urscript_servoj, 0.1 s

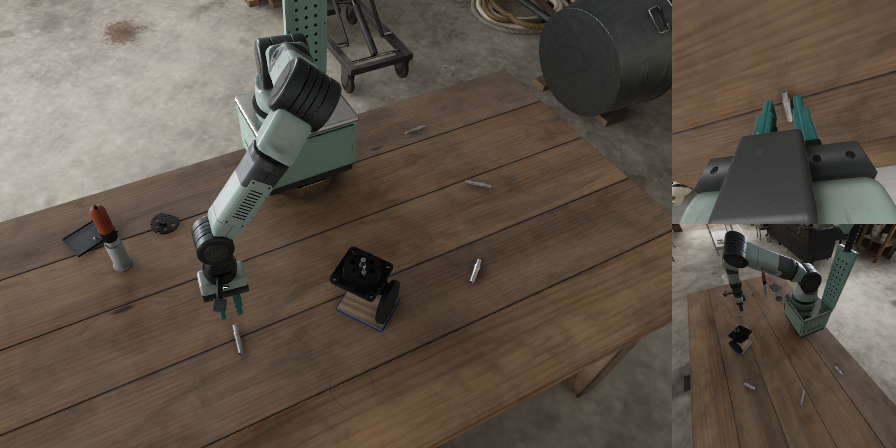R joints 11 61 -39 106 72 38 91, 383 -330 68, 10 -1 -99, 13 99 0, 25. Camera 1028 -410 1113, -57 29 -77, 44 90 2
servoj([0.1833, 1.0605, -0.6829, 1.8465, 1.2568, 0.6611, 1.5944])
rq_move(186)

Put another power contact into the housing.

servoj([0.1866, 1.0669, -0.6781, 1.8423, 1.2617, 0.6580, 1.5917])
